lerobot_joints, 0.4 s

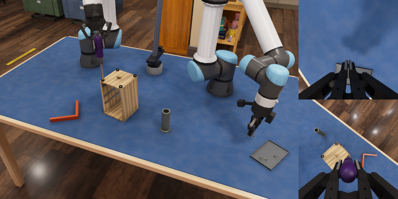R joints 23 -6 98 111 85 -14, 482 -73 381, 27 21 -94, 61 -79 0, 31. L joints -47 2 129 129 85 24, 450 605 87, 5 -9 -99, -94 33 -7, 2. Camera 1363 506 845, -75 -30 -59, -37 93 0
{"right_j1.pos": 22.9, "right_j2.pos": -5.8, "right_j3.pos": 97.7, "right_j4.pos": 111.4, "right_j5.pos": 84.8, "right_j6.pos": -13.9, "right_grip.pos": 36, "left_j1.pos": -46.7, "left_j2.pos": 2.0, "left_j3.pos": 129.3, "left_j4.pos": 129.3, "left_j5.pos": 84.7, "left_j6.pos": 23.6, "left_grip.pos": 2}

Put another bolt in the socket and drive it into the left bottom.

{"right_j1.pos": 22.9, "right_j2.pos": -5.8, "right_j3.pos": 98.3, "right_j4.pos": 112.0, "right_j5.pos": 84.8, "right_j6.pos": -13.9, "right_grip.pos": 25, "left_j1.pos": -37.2, "left_j2.pos": -9.3, "left_j3.pos": 137.8, "left_j4.pos": 135.1, "left_j5.pos": 87.5, "left_j6.pos": 19.3, "left_grip.pos": 0}
